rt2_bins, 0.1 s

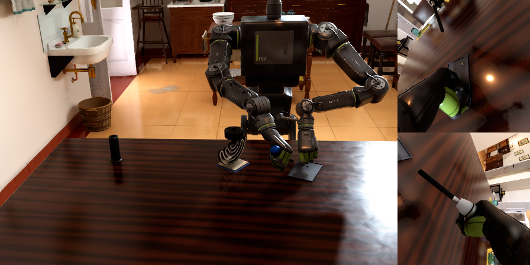R 709 -16 126, 43 -24 -87, 34 94 -9, 0, tips 35 63 103, 20 37 69, 5 35 69, -9 31 65, -22 30 63. L 411 109 2, -7 4 -100, -100 2 7, 0, tips 18 -37 106, 18 -58 108, 6 -44 74, -10 -40 66, -22 -39 59. Base. Camera 1986 -103 828, -91 -11 -40, -11 99 -4

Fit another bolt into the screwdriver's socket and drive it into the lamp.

0 128 128 128 128 128 128 255 128 128 128 128 128 128 128 128 128 128 128 128 128 128 128 128 128 127 128 128 128 254 128 128 128 128 129 128 128 128 127 128 129 126 128 128 127 128 128 128
